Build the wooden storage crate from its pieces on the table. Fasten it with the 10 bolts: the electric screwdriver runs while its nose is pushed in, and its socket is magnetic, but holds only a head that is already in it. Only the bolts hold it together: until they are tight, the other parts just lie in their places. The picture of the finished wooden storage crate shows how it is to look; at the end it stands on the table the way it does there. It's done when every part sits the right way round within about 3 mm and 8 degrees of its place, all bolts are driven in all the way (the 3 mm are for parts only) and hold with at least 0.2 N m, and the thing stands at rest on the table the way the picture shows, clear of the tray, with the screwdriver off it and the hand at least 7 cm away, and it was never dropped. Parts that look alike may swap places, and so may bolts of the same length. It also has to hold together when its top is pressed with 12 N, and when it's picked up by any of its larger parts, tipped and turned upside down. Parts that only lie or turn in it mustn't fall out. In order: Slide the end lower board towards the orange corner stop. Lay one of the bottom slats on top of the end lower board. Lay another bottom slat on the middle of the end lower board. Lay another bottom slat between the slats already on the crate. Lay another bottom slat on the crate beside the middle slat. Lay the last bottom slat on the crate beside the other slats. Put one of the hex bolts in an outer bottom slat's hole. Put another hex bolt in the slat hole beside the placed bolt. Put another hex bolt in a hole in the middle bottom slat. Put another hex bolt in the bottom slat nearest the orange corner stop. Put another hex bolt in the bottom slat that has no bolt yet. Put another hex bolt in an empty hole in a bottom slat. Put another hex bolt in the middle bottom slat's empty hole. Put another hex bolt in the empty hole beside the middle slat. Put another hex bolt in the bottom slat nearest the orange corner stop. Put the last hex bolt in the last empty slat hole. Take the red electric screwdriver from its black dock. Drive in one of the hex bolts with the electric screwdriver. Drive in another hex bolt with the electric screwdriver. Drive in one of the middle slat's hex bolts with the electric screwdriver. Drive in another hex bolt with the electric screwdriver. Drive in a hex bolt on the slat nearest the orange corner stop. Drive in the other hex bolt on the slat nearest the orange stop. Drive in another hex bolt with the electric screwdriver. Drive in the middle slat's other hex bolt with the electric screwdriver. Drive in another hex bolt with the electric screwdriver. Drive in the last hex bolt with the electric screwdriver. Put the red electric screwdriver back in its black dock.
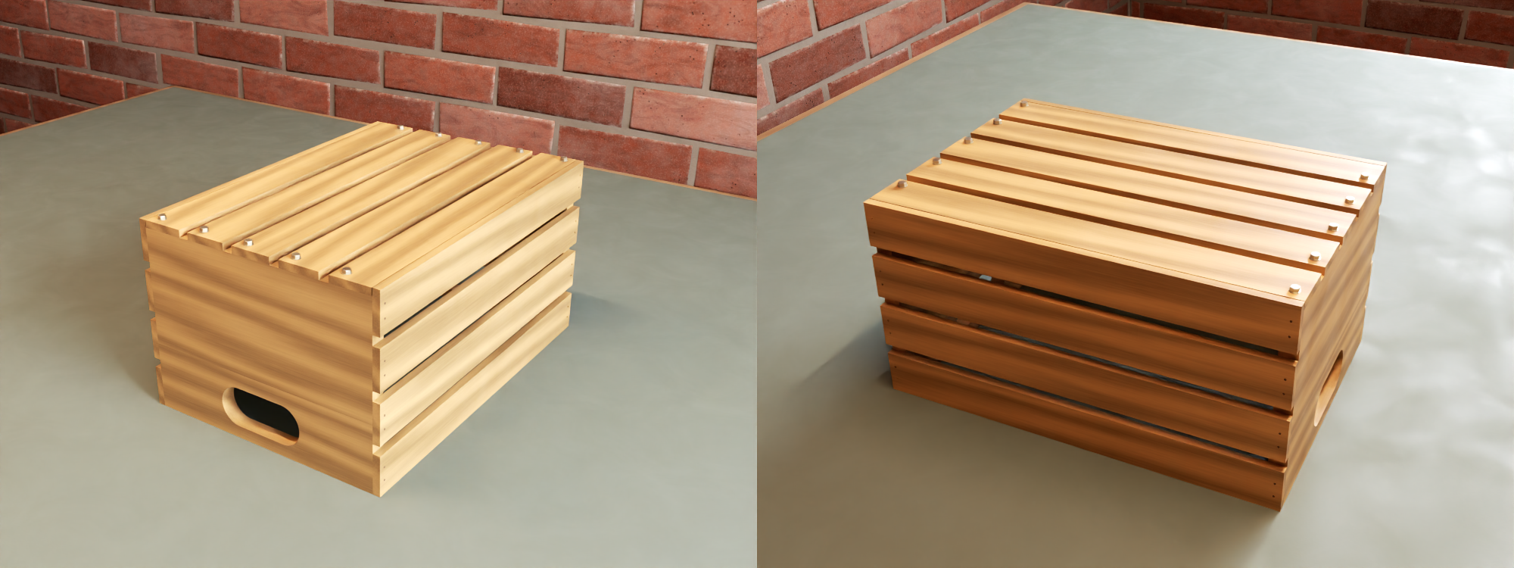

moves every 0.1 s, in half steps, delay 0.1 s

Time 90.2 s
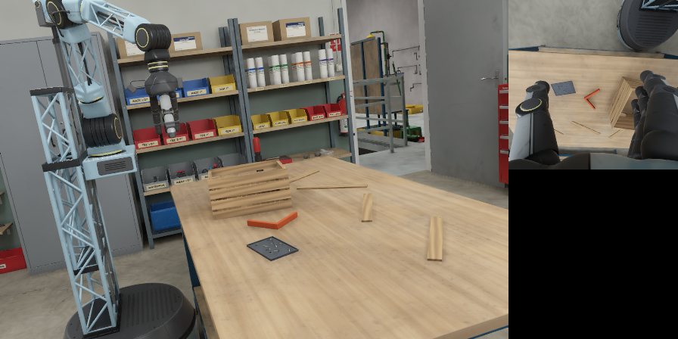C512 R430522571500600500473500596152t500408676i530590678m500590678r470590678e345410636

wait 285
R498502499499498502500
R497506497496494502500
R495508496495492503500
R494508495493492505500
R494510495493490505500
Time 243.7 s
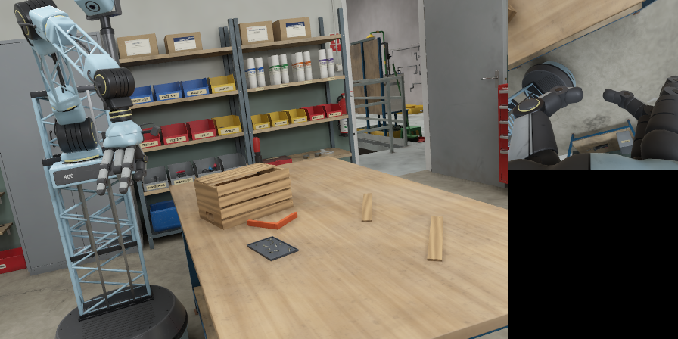C512 R406553530500600500484500401032t500471658i530623659m500526661r470624657e336422598

R529500519500494500500 B500500474
R529500519500494500500 B500500480
R530500520500494500500 B500500486
R531500519500494500500 B500500492
R530500520500496500500
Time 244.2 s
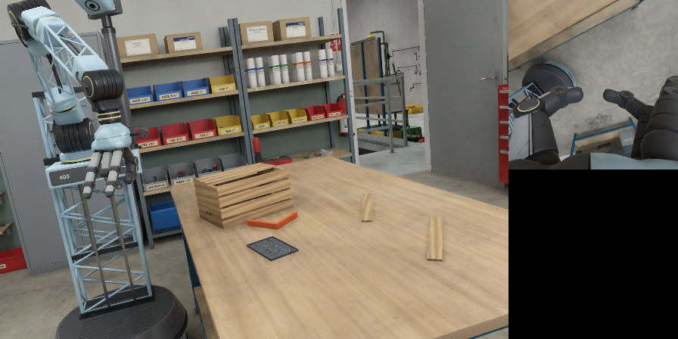C512 R403553528500600500482500402032t500471658i530623659m500526661r470624657e332422596

R526500516500496500500
R518500513500496500500
R510498506
R505498504
R502500501
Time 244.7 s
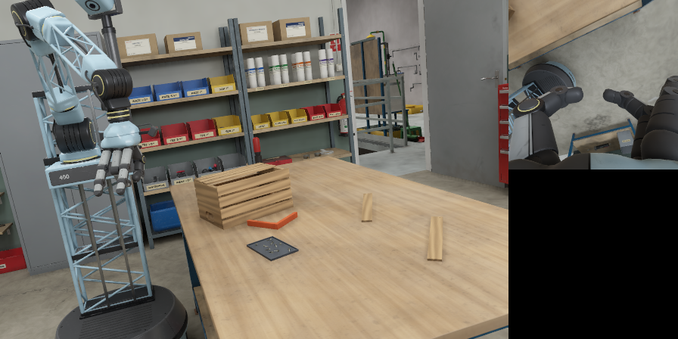C512 R407553530500600500484500401032t500471658i530623659m500526661r470624657e334422596

hold
hold
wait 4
B502500500
B506500500
B511500500
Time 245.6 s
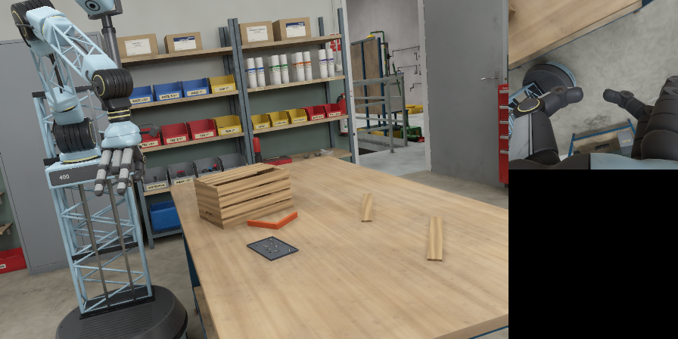C512 R407553530500600500484500401032t500471658i530623659m500526661r470624657e335422595

B516500500
B521500500
B526500500
B531500500
B536500500
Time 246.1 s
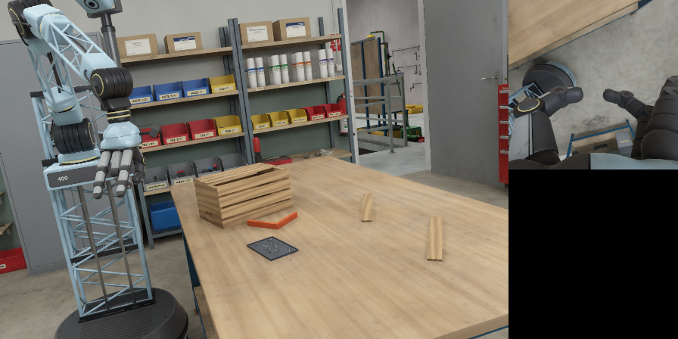C512 R410553520500600500484500401032t500471658i530623659m500526661r470624657e338422584

B541500500
B546500500
B550500500
B553500499
B557500499
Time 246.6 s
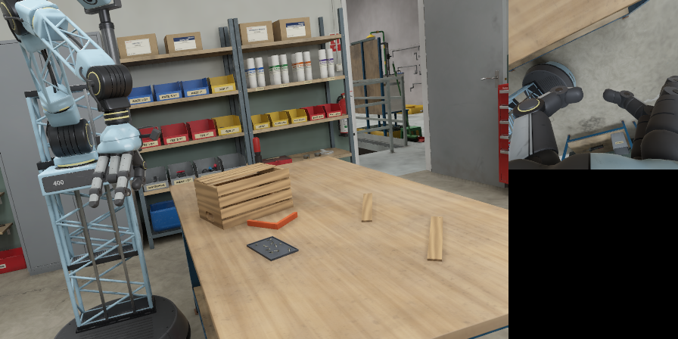C512 R417553497500600500484500401032t500471658i530623659m500526661r470624657e344422560

B561500500
B564500500
B566500500
B569500500
B571500500
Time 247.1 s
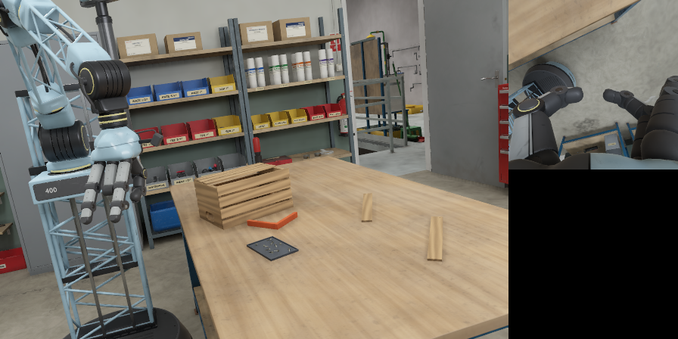C512 R425553465500600500484500401032t500471658i530623659m500526661r470624657e354422527

B573500499
B574500499
B576500500
B576500500
B576500500
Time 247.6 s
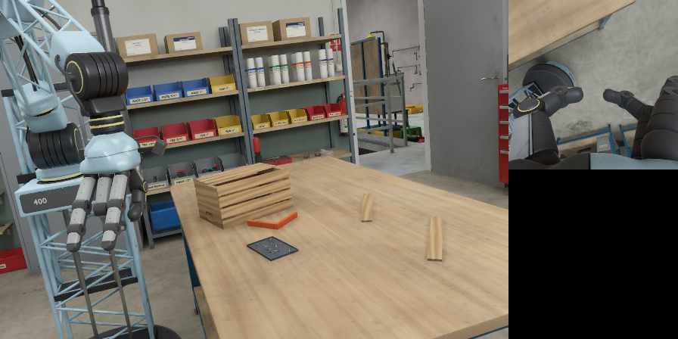C512 R436553426500600500484500401032t500471658i530623659m500526661r470624657e364422488

B576500500
B576500500
B575500499
B574500499
B573500500
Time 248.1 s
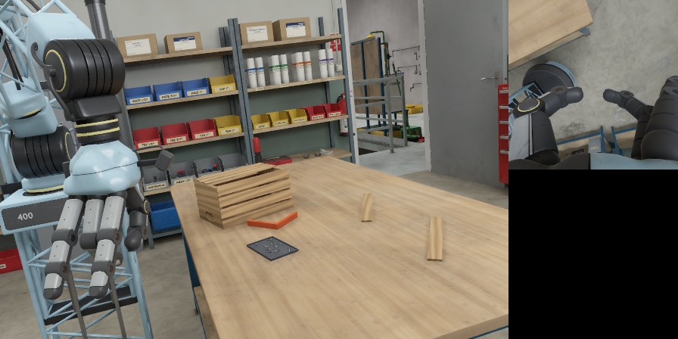C512 R446553391500600500483500401032t500471658i530623659m500526661r470624657e373422457

B571500500
B568500500
B565500500
B563500500
B560500499
